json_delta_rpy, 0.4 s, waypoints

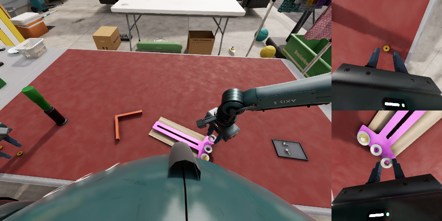R 387 -160 818, 0 0 -100, 82 58 0, 31. L 261 631 801, 0 0 -100, -100 8 0, 38. Base. Camera 105 7 1316, 63 6 -78, 10 -100 0

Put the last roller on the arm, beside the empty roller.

{"right": {"position": {"x": -0.1, "y": -0.1, "z": -4.0}, "grip": 0.19}, "left": {"position": {"x": 0.1, "y": -0.9, "z": -6.1}, "rotation": {"roll": 0.1, "pitch": 0.0, "yaw": 0.1}}, "base": {"forward": 0.0, "left": -0.1, "turn_left": 0.0}}
